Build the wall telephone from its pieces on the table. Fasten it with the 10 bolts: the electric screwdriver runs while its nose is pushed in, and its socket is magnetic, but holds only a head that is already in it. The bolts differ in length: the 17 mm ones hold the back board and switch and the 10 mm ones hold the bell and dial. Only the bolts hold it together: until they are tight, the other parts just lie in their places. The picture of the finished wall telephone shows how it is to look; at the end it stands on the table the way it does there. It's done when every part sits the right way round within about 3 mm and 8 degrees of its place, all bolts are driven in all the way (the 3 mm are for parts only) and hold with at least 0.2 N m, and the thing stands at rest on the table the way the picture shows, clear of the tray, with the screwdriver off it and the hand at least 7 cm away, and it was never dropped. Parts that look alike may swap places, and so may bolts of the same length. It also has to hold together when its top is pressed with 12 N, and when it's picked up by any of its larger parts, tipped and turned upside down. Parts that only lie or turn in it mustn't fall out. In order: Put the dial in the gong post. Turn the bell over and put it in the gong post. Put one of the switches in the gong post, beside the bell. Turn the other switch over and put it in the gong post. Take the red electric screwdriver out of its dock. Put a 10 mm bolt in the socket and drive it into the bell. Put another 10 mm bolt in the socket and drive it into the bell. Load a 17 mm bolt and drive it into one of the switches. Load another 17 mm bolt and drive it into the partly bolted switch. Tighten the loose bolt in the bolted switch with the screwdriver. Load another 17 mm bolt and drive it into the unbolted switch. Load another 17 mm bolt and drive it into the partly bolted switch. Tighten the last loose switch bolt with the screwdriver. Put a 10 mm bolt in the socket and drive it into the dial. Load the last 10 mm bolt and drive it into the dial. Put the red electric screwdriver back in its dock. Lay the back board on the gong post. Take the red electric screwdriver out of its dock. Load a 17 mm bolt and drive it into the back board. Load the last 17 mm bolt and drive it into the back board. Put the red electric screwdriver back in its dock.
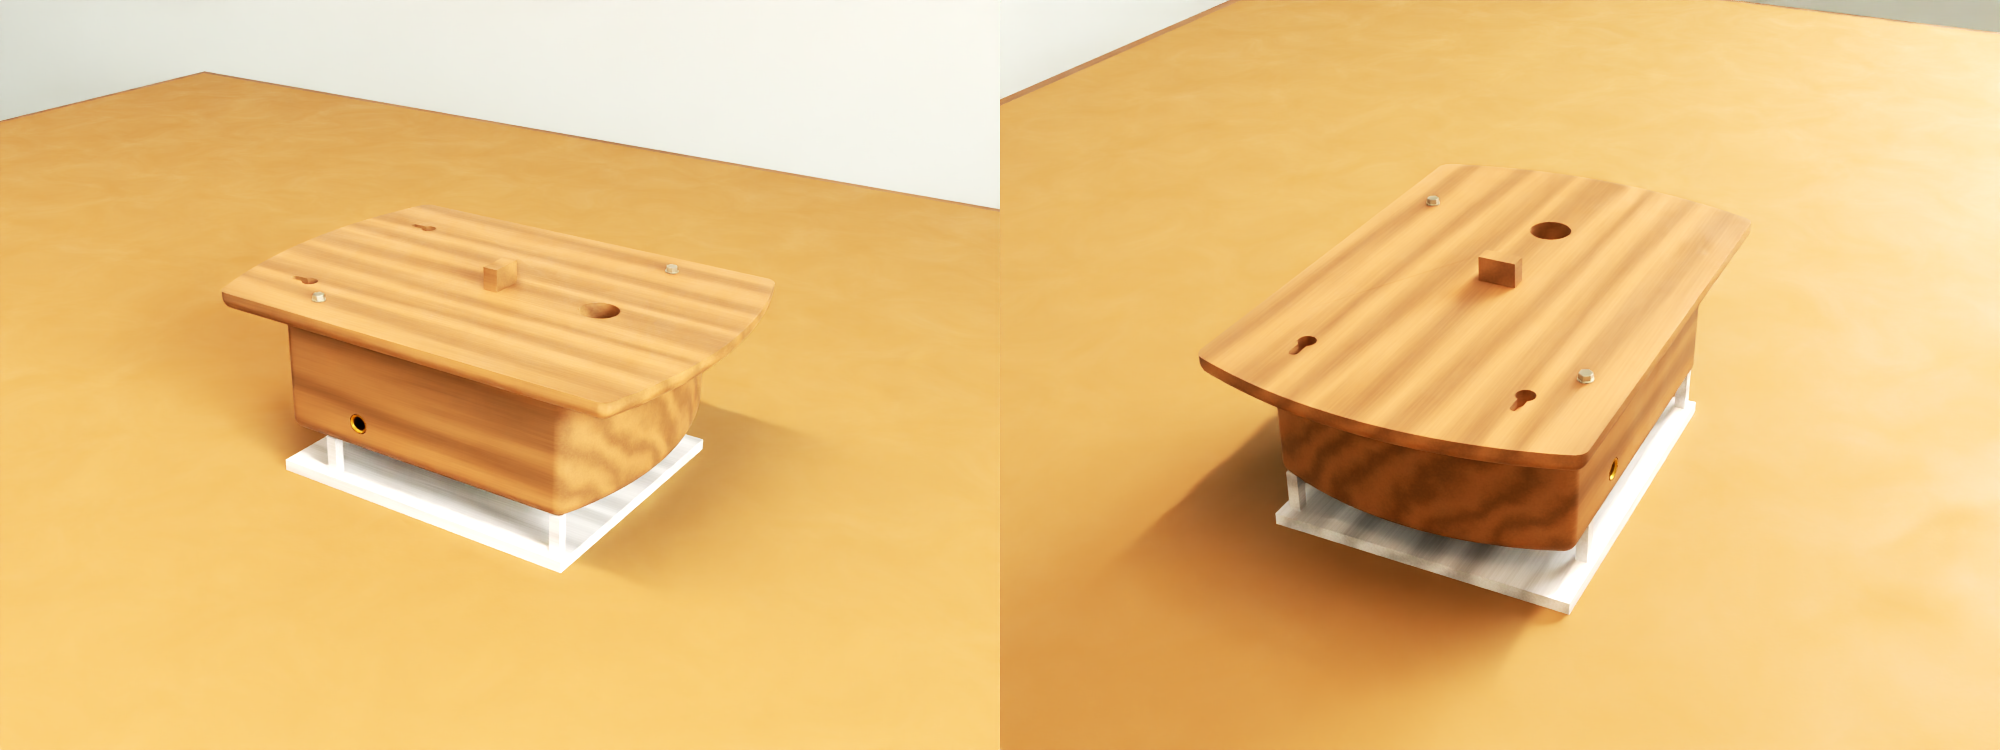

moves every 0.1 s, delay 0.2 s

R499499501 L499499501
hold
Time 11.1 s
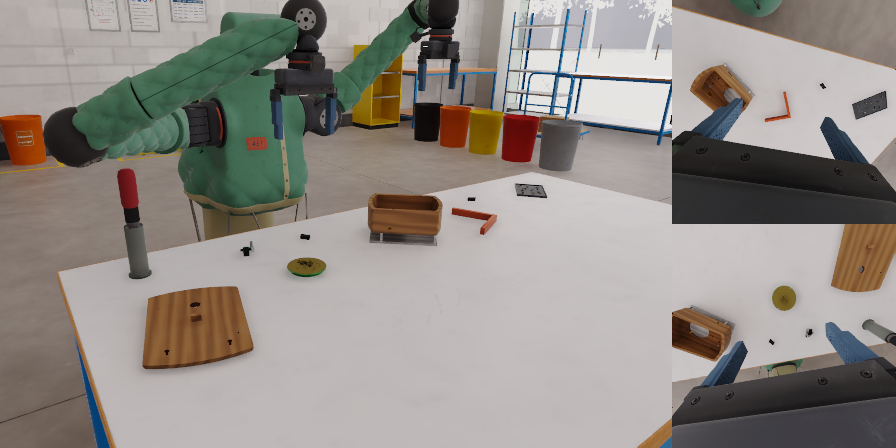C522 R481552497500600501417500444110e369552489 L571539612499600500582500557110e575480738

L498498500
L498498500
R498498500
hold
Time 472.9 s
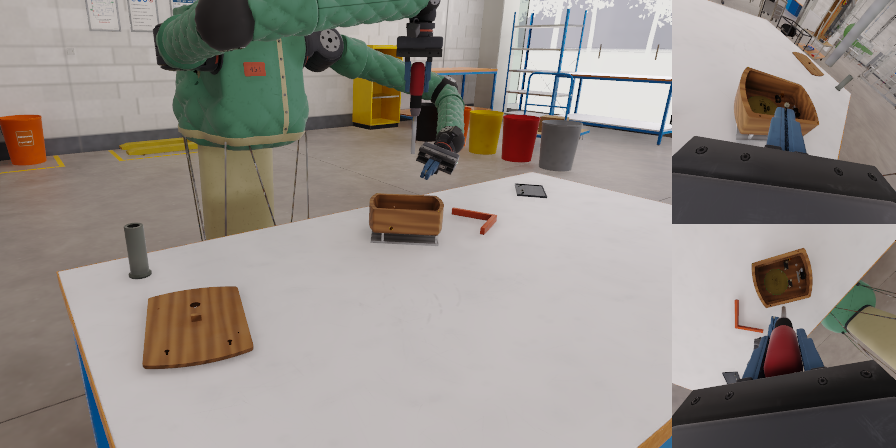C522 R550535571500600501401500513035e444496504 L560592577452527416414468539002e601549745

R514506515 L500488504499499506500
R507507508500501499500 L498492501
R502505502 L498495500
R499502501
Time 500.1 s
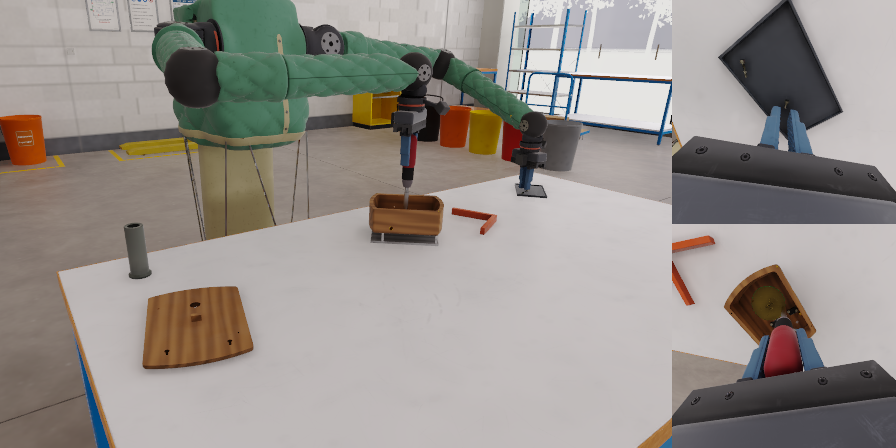C522 R542577546499600501454501411035e427523496 L663625656502600502548501412012e599524758

R498499500 L499503500
L499502500
L498501501
hold
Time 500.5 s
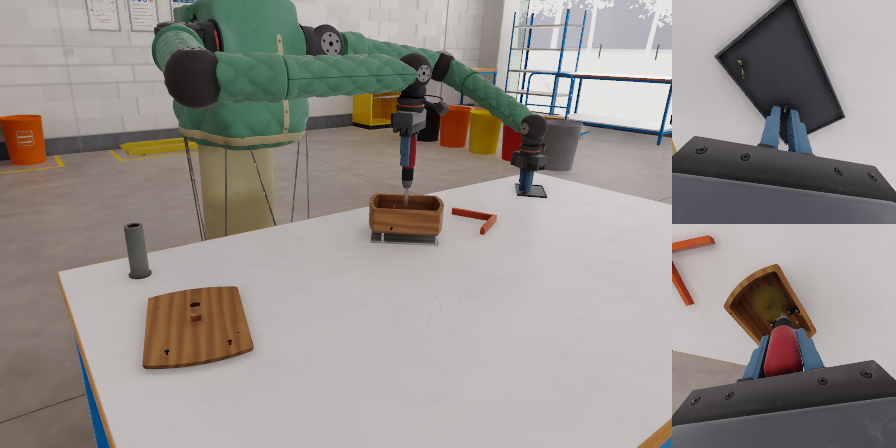C522 R542578547499600501454501411035e427523496 L663627656501600502549501413012e599526757

hold
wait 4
L499498500500500500488
hold
hold
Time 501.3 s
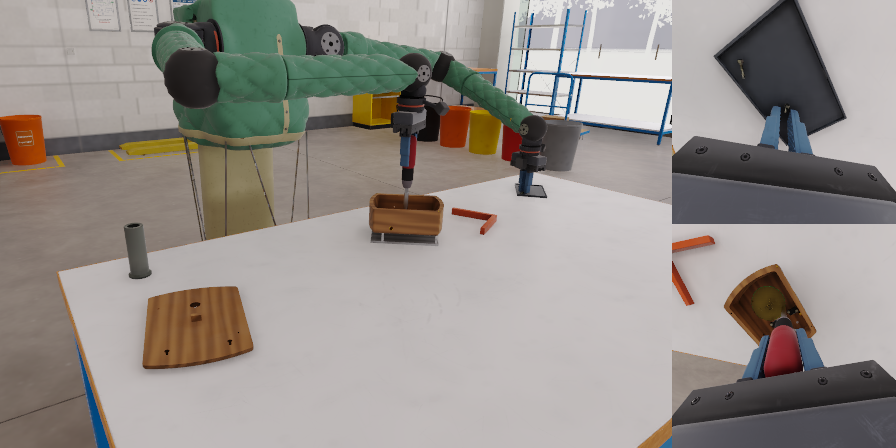C522 R542578547499600501454501411035e427523496 L663627656502600502549501413012e599526757

hold
hold
hold
hold
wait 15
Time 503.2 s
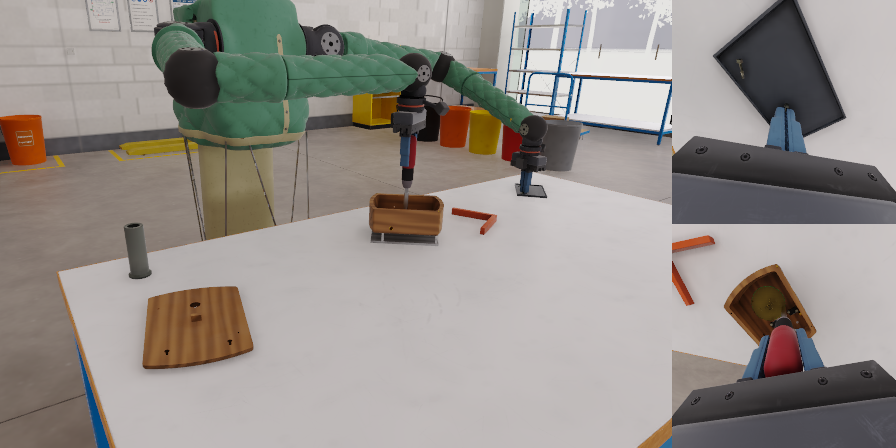C522 R542578547499600501454501411035e427523496 L663627656501600502549501413002e600527757

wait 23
R499499501 L499497501
R499500501 L499492501
R499501500 L497486500
R498502500 L494480496499503498500
R498503500 L488477491497507497500
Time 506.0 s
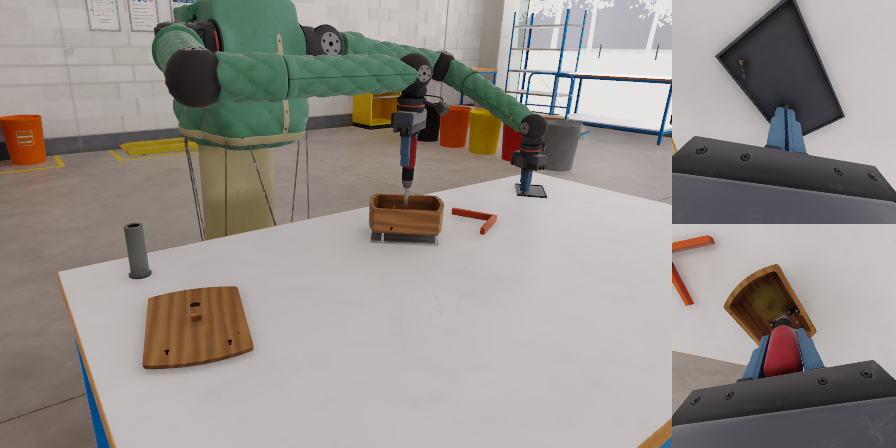C522 R542578547499600501454500411035e427523496 L663626656502600502549501413002e599526757

L480477484494512495500
L473481476492517492500
R498502501 L466486470490522490500
L462489466489525489500
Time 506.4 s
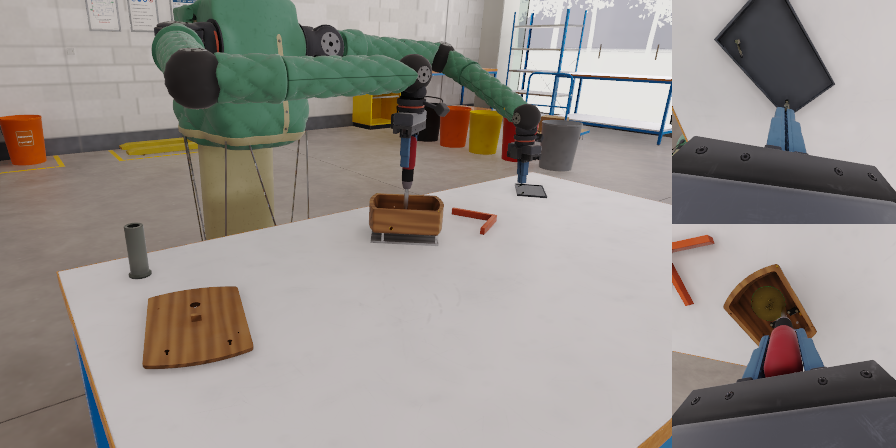C522 R542578547499600501454501411035e427524496 L657617650508600495537493407002e599518759

L461490466488525489500
L461490467488524489500
L459490466488525489500
L458490465488526489500
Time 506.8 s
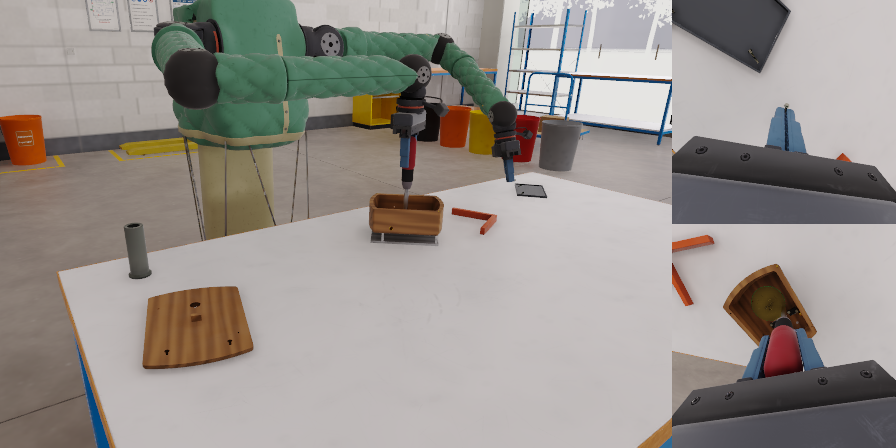C522 R542578547499600501454501411035e427524496 L641613635519595475498475403002e598510761

L457489464488526489500
L458489465489525489500
R499502501 L457489465488525489500
L457489465488525489500
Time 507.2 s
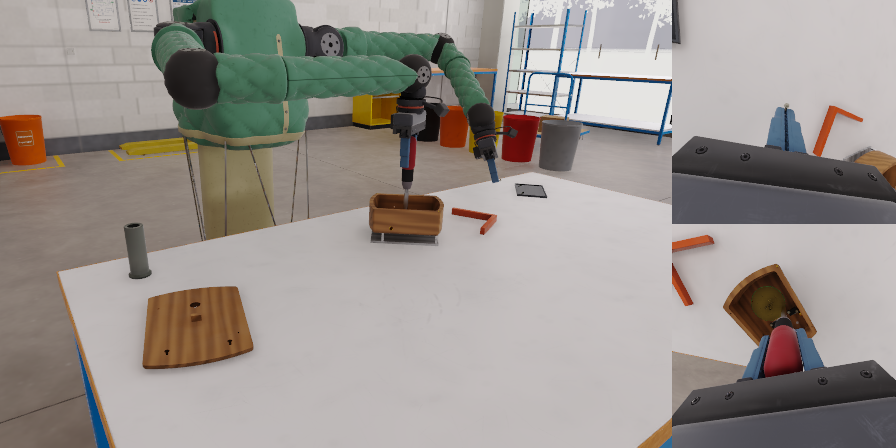C522 R542578547500600501454501411035e427524496 L623609619520585452458463417002e598510761

L458489467488525489500
R498502500 L457489467488525488500
L456489467488525488500
L455490467489525489500
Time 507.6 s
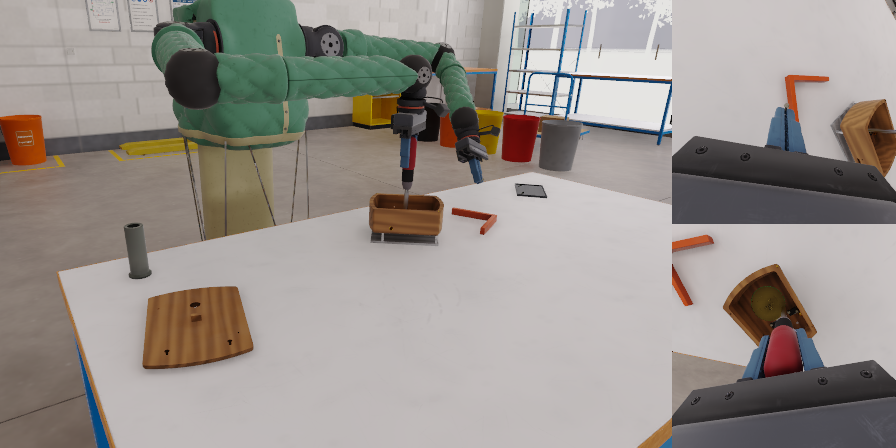C522 R542578547499600501454500411035e427524496 L605605604511573432424462447002e599519760

R499502501 L455490467489525489500
L455490468488525489500
L454489468488525489500e504535476
L456489469489525489500
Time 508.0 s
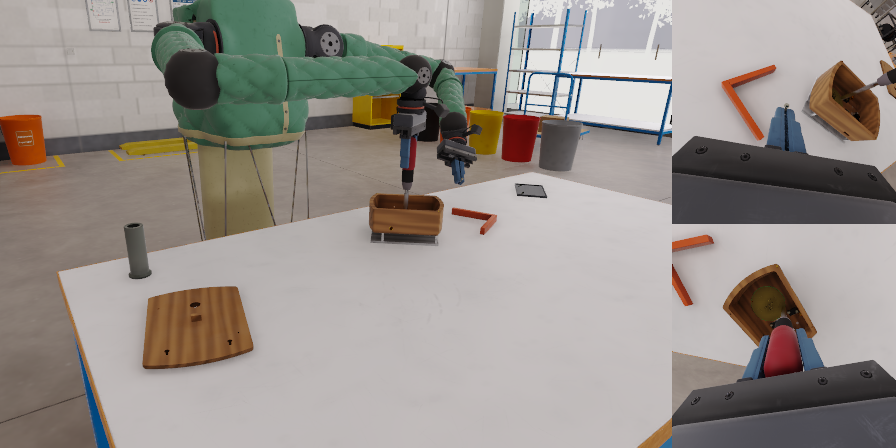C522 R542579547499600501454500411035e427524496 L585601589494560420405472486002e599534755

L455490470489525489500
L457493473490523490500
L465499479492518491500
L474504484493514493500
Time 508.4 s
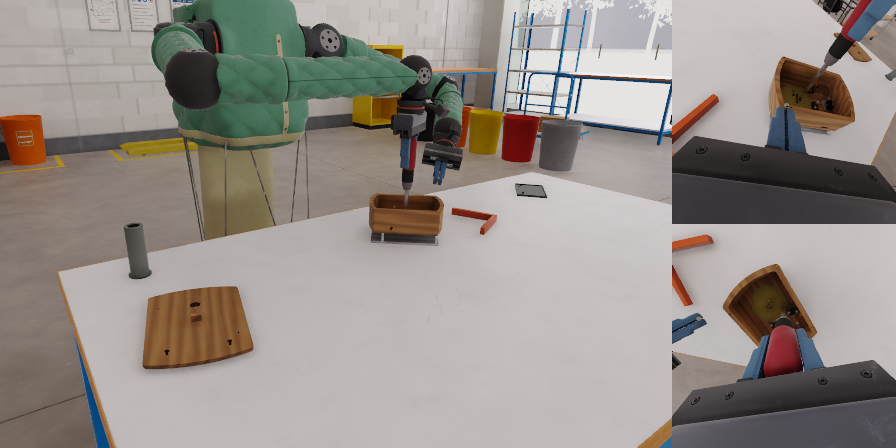C522 R542579547499600501454501411035e427524496 L566597575473549417404489525002e601548744

L485509491496508496500
L492512496498504499500
R499502501 L496509499
L499506500
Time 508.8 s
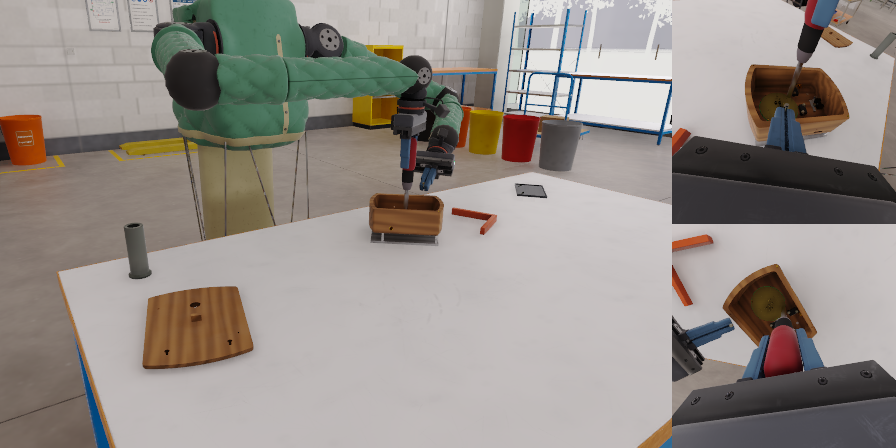C522 R542579547499600501454501411035e427524496 L557600569462545419409500542002e601558736

L499503501
R498502501
L499501501501500499500
hold
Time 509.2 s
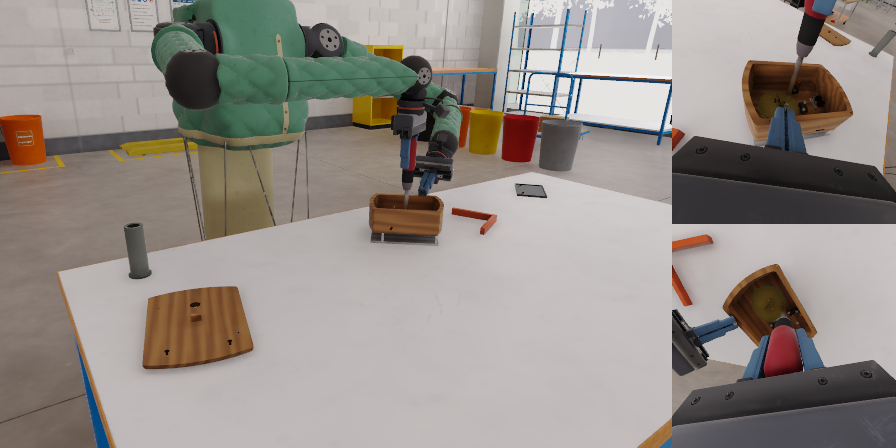C522 R542579547499600501454500411035e428524496 L557603569461544419410500543002e600560735

hold
hold
hold
R499502501
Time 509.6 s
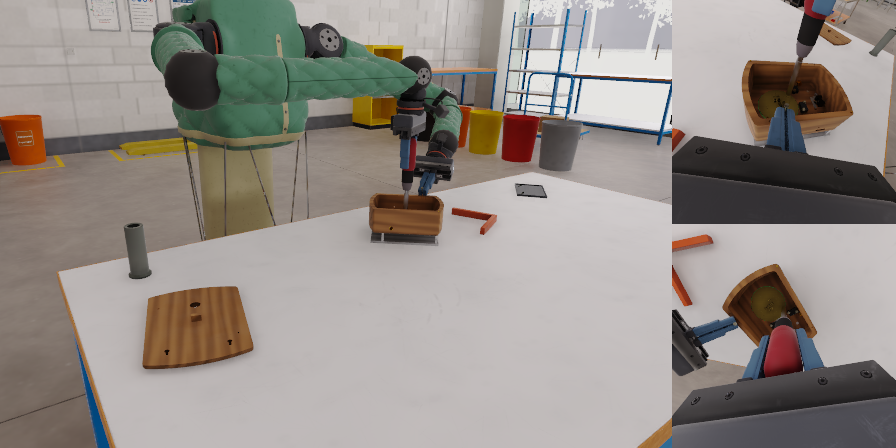C522 R542579547499600501454501411035e427524496 L557603569461545419410500543002e600560735

hold
hold
hold
hold
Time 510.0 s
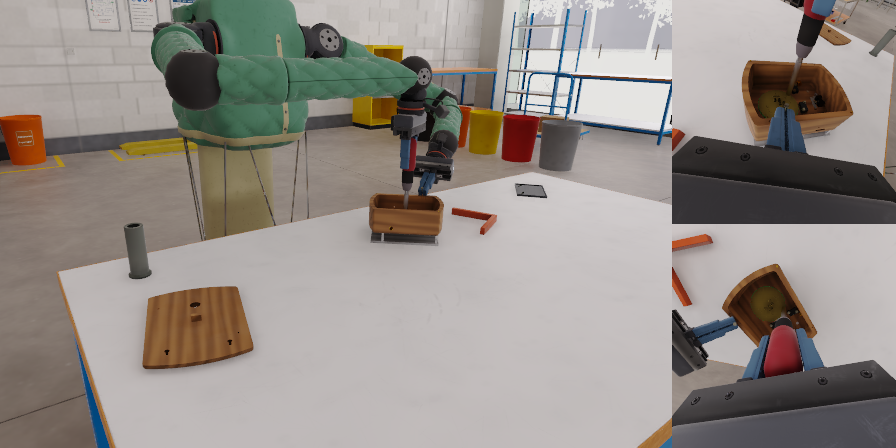C522 R542579547499600501455500411035e428524496 L557603569461545419410500543002e600560735

hold
hold
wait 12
R499499501
R498495501
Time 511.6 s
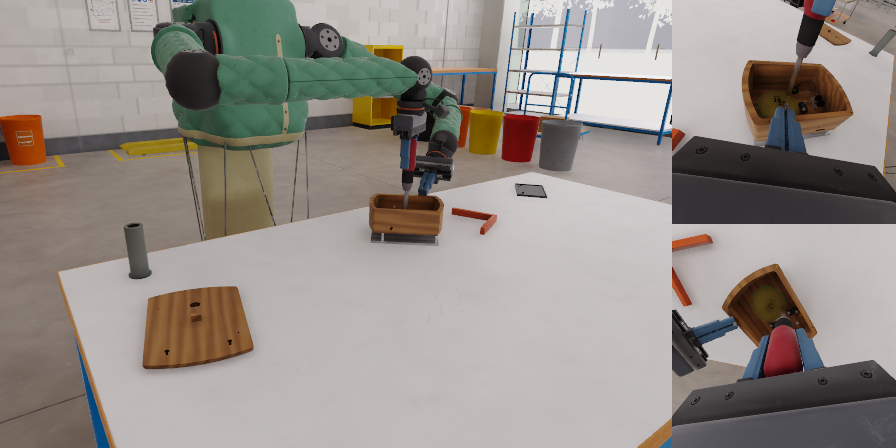C522 R542579547499600501454500411035e428524496 L557603569461545419410500543002e600560735

R498487501
R498475501
R499463500
R499457501
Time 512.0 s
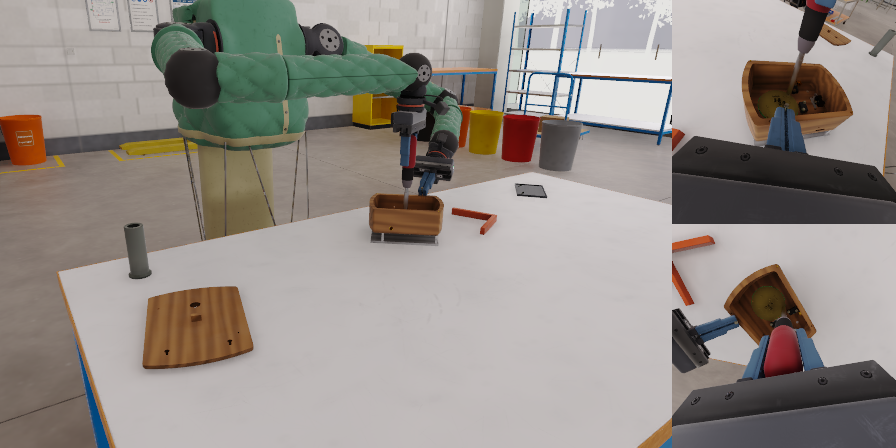C522 R542576547499600501454501411035e427523496 L557603569461544419410500543002e600560736

R499453501 L499499501
R499453501 L499496501501500500500
R499455501 L500490503501499503500
R499456501 L501484506500499507500
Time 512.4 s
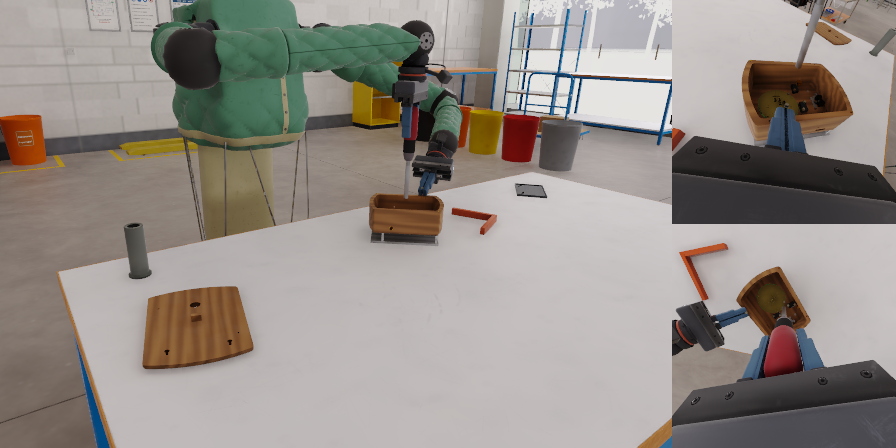C522 R542557547499600501454501411035e428514496 L557603569461545420410500543002e600560736

R501459506500499500500 L501482510499499512500
R506465514500498500500 L502481515498497519500
R512476523500497500500 L504482518498497523500
R518486531500497500500 L505484518497497523500e487511520
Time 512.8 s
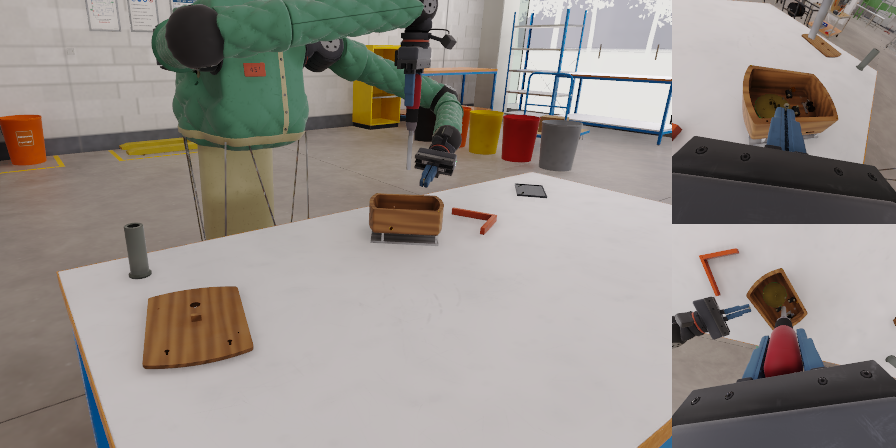C522 R543540549499600501455501411035e430504497 L558596572457539419410487541002e600557739

R522493538500497500500e537494517 L506484516497497521500
R523497542500497499500 L505484512498497516500e490510513
R522499542500497499500 L502486509499499511500
R520501538 L499489505500500506500
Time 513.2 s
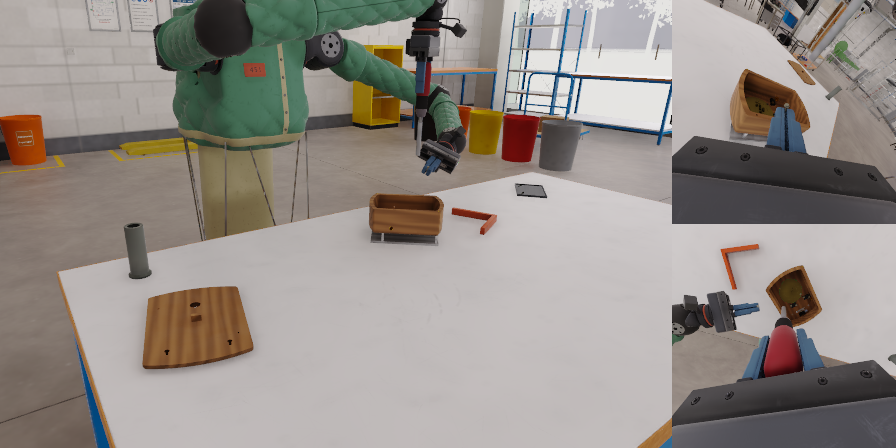C522 R552535563499600501459501409035e442500502 L561590579451520415417460538002e595558749

R516504530500499500500 L498493502500500502500
R510507521
R505507511
R501505505
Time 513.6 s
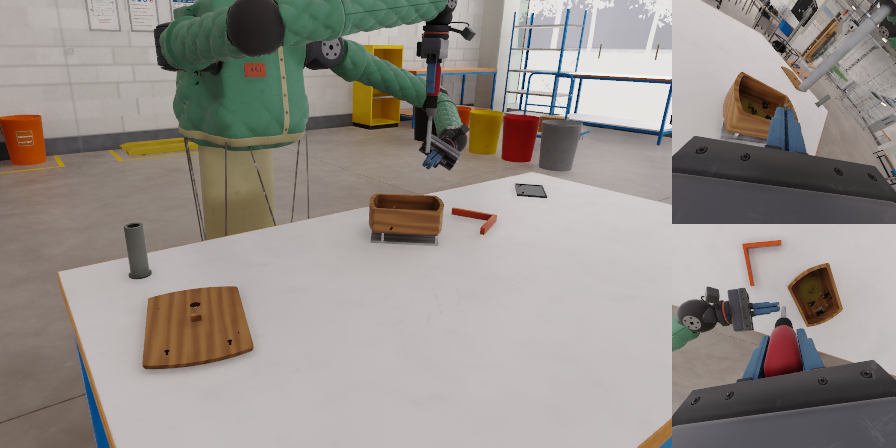C522 R561537578499600501462500408035e455499510 L561586581450516415420454538002e594557752

R499502501
hold
hold
hold
